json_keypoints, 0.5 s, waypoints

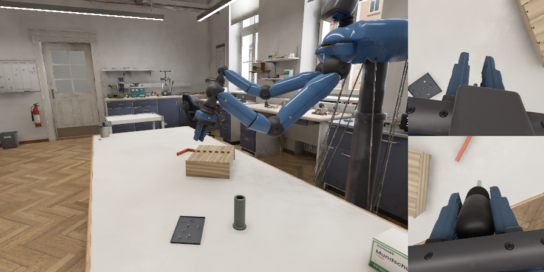R 771 -156 345, 29 12 -95, 51 -86 5, 38. L 650 432 237, 31 12 -94, -51 -82 -27, 21. Base. Camera 244 1436 501, 34 -91 -23, -94 -35 -2
{"right": {"points": [737.0, -170.2, 459.3, 756.6, -131.4, 343.8, 786.3, -180.9, 346.6]}, "left": {"points": [612.5, 417.8, 350.0, 639.8, 415.2, 231.4, 660.4, 448.5, 242.5]}, "base": [0.0, 0.0, 0.000]}

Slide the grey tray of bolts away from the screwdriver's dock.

{"right": {"points": [736.8, -171.6, 460.2, 758.9, -136.9, 345.0, 783.6, -177.9, 347.3]}, "left": {"points": [612.5, 416.6, 350.5, 639.8, 414.2, 231.9, 660.4, 447.5, 243.0]}, "base": [0.1, -0.2, 0.000]}
